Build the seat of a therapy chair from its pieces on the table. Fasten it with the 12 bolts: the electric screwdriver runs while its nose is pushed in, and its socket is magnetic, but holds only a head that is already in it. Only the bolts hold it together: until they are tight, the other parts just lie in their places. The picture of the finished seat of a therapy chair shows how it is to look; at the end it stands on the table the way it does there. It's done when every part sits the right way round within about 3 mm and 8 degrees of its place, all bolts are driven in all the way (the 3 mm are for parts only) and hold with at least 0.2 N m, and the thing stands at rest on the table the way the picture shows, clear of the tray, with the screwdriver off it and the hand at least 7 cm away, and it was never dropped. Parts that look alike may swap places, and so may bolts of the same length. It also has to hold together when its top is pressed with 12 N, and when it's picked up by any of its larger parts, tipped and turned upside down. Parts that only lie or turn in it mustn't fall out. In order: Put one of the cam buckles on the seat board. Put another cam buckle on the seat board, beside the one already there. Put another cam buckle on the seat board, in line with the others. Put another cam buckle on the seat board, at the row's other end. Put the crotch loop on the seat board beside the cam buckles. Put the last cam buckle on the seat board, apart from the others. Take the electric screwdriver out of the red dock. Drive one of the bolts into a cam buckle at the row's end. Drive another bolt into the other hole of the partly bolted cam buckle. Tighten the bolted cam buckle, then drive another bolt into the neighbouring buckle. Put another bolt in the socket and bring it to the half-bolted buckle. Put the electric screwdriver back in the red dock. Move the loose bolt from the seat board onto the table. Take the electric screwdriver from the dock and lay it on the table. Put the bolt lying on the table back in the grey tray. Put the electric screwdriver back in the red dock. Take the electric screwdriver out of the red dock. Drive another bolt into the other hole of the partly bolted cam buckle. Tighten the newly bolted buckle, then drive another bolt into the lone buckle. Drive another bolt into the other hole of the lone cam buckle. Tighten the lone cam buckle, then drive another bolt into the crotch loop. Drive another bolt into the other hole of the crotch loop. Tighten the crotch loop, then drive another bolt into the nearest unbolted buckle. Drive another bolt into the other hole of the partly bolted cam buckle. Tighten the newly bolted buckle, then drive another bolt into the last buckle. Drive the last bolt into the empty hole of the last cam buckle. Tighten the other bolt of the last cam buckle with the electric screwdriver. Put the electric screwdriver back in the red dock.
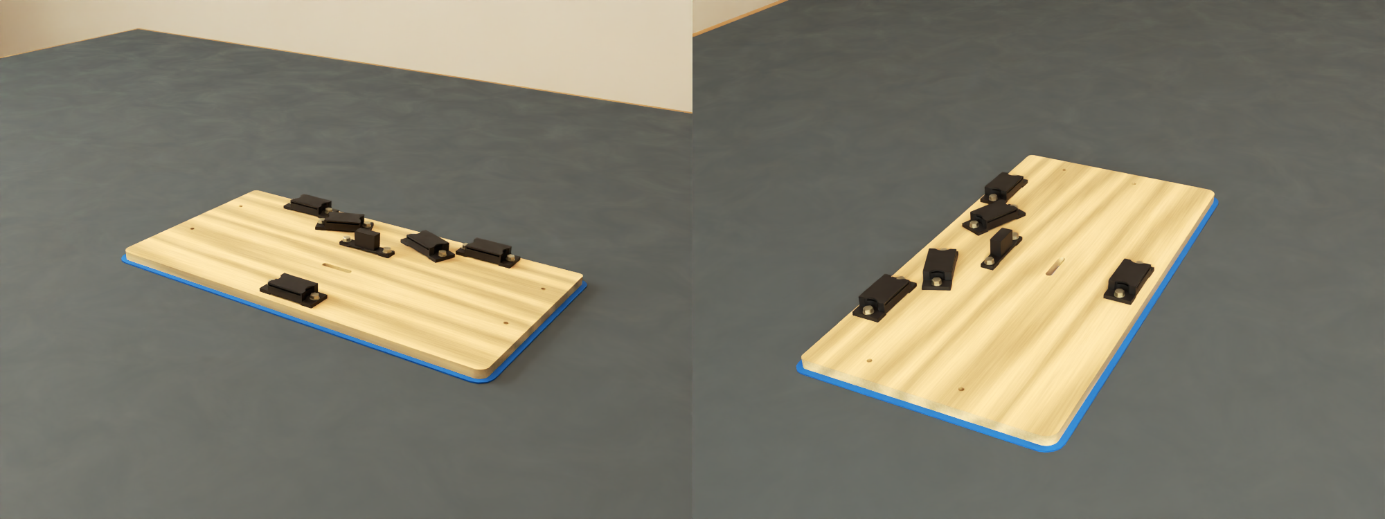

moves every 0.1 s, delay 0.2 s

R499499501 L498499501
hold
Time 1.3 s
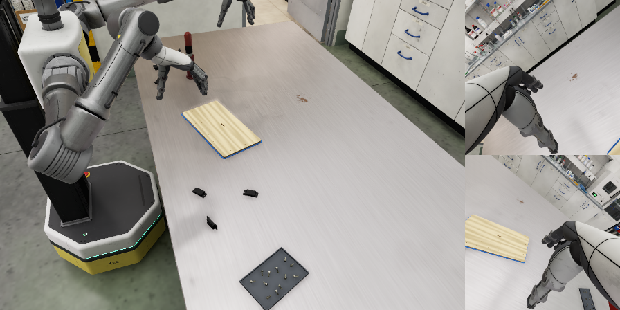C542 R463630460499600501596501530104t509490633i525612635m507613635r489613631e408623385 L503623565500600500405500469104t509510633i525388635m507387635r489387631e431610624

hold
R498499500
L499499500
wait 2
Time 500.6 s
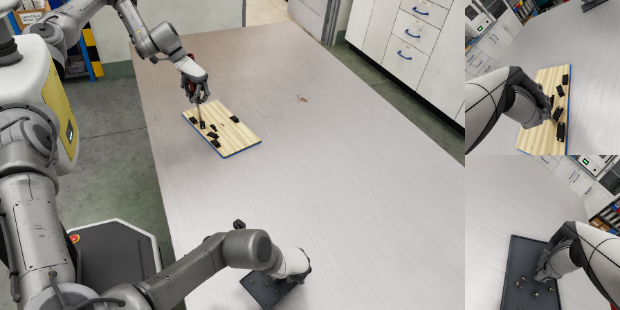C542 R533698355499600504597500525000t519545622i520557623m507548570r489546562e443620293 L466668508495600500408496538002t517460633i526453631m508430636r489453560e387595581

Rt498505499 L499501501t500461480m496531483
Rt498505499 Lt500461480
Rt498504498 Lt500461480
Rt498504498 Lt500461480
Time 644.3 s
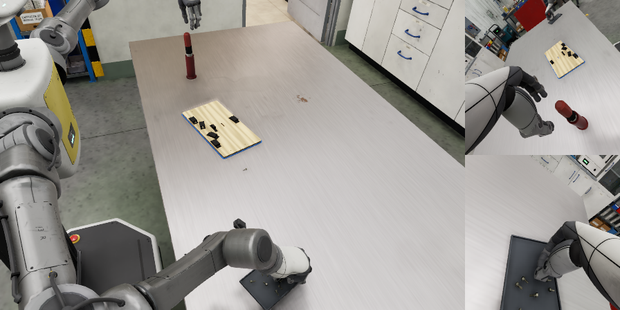C542 R533697355498600504597500525000t519546622i520556624m507547575r489544567e443621293 L454640603502600506434496575049t513482634i526417635m507417635r489457572e363600585

L495531494501492498500
L499533499
L501534501500499499500
L501533501
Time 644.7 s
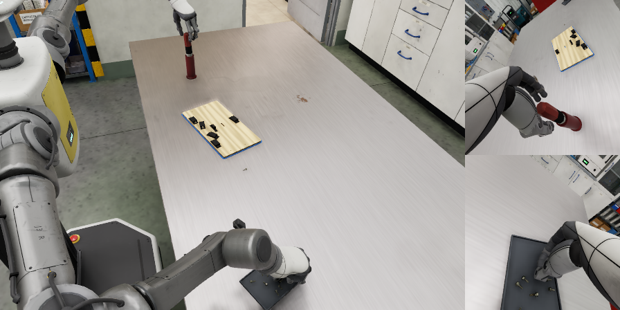C542 R533697355499600504597500525000t519546622i520555624m507547575r489544567e443621293 L452653600503600509425497566049t513482634i526417635m507417635r489457572e353598584

L501528501
L500522501
L500515501
L500509501
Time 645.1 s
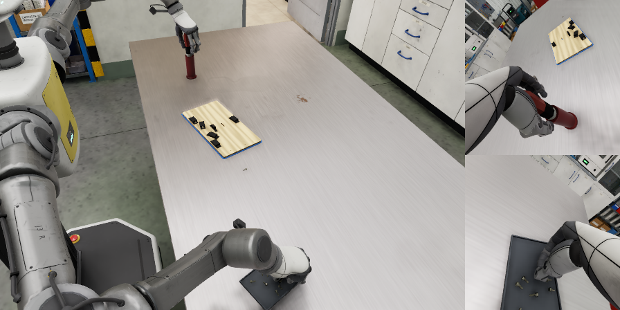C542 R533697355499600504597500525000t519546622i520555624m507547575r489544567e443621293 L452666601503600509424497565049t513482634i526417635m507417635r489457572e354603585

L500504500
L499502500
hold
hold
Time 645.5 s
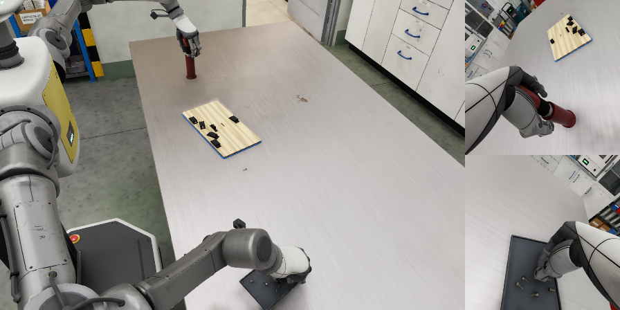C542 R533697355499600504597500525000t519546622i520555624m507547575r489544567e443621293 L453669602504600509425497566049t513482634i526417635m507417635r489457572e354604585

L500500499
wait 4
Lt500499500m500501500
Lt501496500i500504500m500504500
Lt501494500i500505500m500505500
Li500505500m500505500
Lt501496500i500505500m500505500
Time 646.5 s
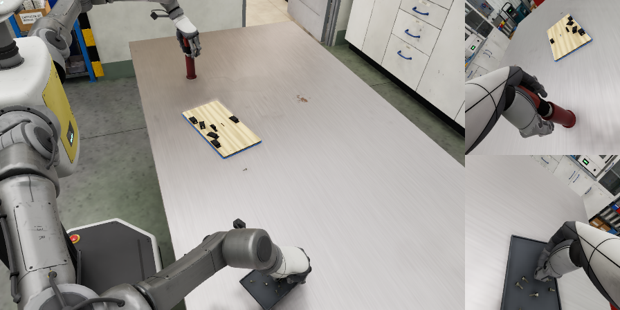C542 R533697355499600504597500525000t519546622i520555624m507547575r489544567e443621293 L453669602504600509425497566045t514480634i526418635m507419635r489457572e355605585

Lt501496500i500505500m500505500
Lt501496500i500505500m500505500
Lt501496500i500505500m500505500
Lt501496500i500505500m500505500
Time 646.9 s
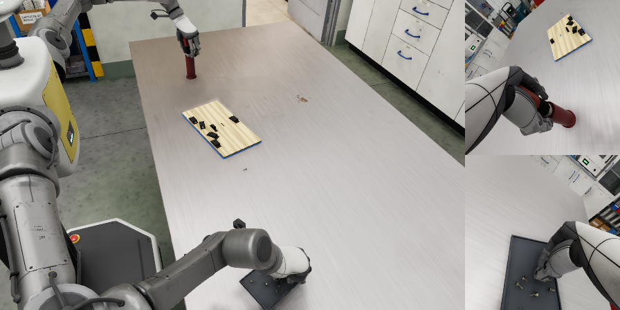C542 R533697355499600504597500525000t519546622i520555624m507547575r489544567e443621293 L453669602504600509424497565033t514475634i526425635m507425635r489457572e355605585

Lt501496500i500505500m500501500
Lt501496500i500505500
Lt500501500i500505500
Lt500501500i500506500
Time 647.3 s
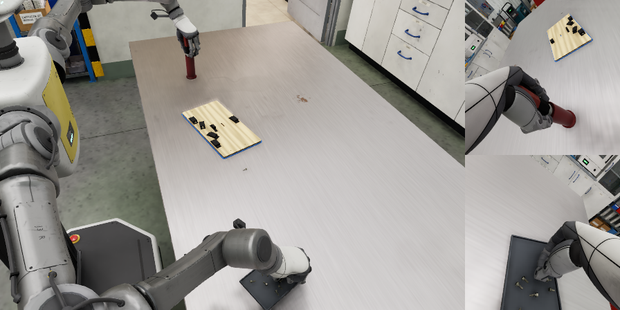C542 R533697355499600504597500525000t519546622i520555624m507547575r489544567e443621293 L453669602504600509425497566026t515471634i526430636m507428636r489457572e355605585

Li500506500
Lt500497499i499502499m500502499
Lt502478494i498510496m499510496r500500498
Lt504462485i496518492m499518492r500500497
Lt506454478i496525489m499520490r500500497
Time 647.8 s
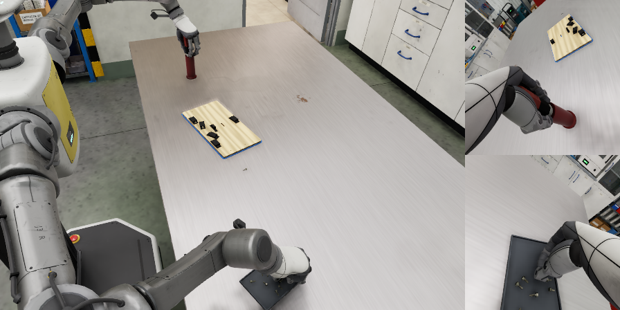C542 R533697355499600504597500525000t519546622i520555624m507547575r489544567e443621293 L453669602504600509424497565022t515471634i526433636m507431634r489457571e355604585

Lt506456478m499518491r500500497
Lt505456478i495526488m499518491r500500497
Lt505456478i491524489m499519491r500500497
Lt505457479i489520491r500500497
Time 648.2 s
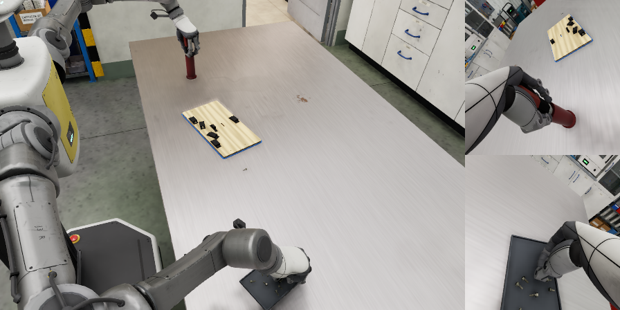C542 R533697355499600504597500525000t519546622i520555624m507547575r489544567e443621293 L453669602504600509424497565016t516468633i533438634m505432634r489457567e354604585

Lt506457479r500499497
Lt506457478m500520490r500499497
Lt506457479i491524489r500499497
Lt506457478i492525488
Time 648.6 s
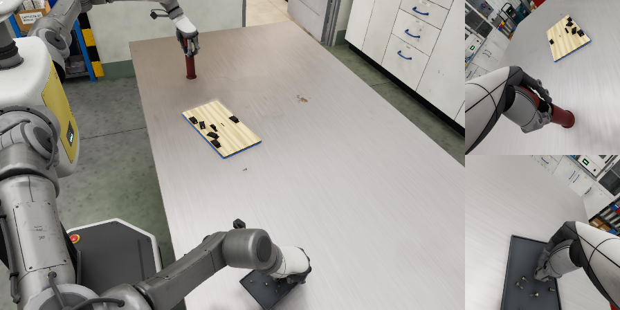C542 R533697355499600504597500525000t519546622i520555624m507547575r489544567e443621293 L452669601503600508425497566018t516468634i529435636m504432634r489456563e355605585

Lt506457479r500499498
Lt506457478m502519491
Lt505457479r500498499
Lt503468487i493519492m502514493r500499500
Lt501490497i498505498m500504498r500500501
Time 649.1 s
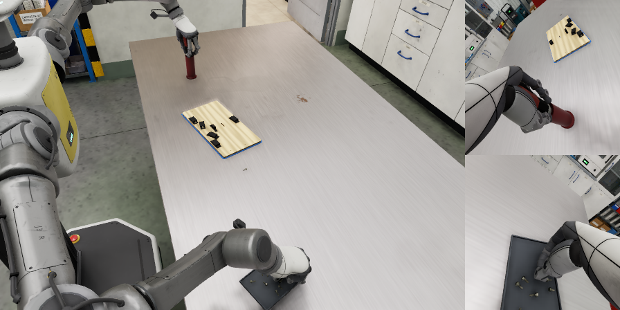C542 R533697355499600504597500525000t519546622i520555624m507547575r489544567e443621293 L452669601503600508425497566017t516468634i529435636m504433634r489455561e355605585

Lt500501500i500499500m499500500r500501501
Lm499500500r500501500
Li500499500m500499500
Lt500499500i500498500m500499500
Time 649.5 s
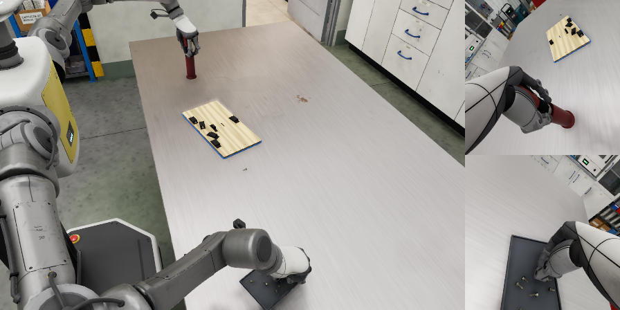C542 R533697355499600504597500525000t519546622i520555624m507547575r489544567e443621293 L453669601503600508425497566021t515470634i529434636m503432634r489454561e355605585

Lt500502499i500495500m500496500
Lt499505500i500489500m501492501r500501504
Lt499508500i499484500m502488501r500501506
Lt499509500i496483499m503488501r500501507
